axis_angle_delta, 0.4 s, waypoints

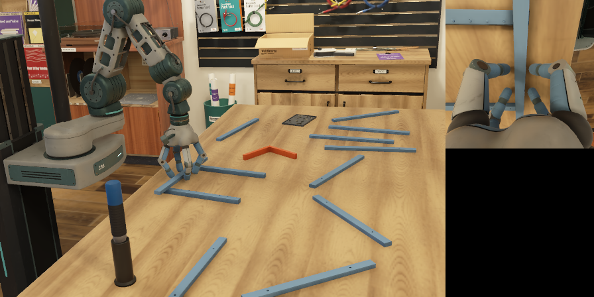R 377 132 789, -1 0 -100, -61 79 0, 58, tips 0 -39 157, 38 0 158, 0 39 158, -38 0 157. Base. Camera 1007 -1332 1400, -30 90 -32, 95 30 -5

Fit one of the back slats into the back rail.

position: 0.0 0.0 4.2; rotation: 0.45 -0.89 -0.01 0.5; gripper: 5.8; thumb: 0.0 0.0 0.0; index: 0.0 0.0 0.0; middle: 0.0 0.0 0.0; ring: 0.0 0.0 0.0
